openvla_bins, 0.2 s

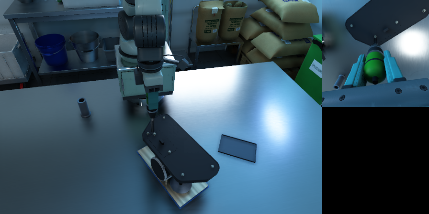R -28 -20 677, 0 72 70, 22 68 -70, 36. Camera 1517, 2 -72 -69

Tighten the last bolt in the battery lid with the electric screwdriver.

128 128 128 128 128 128 70
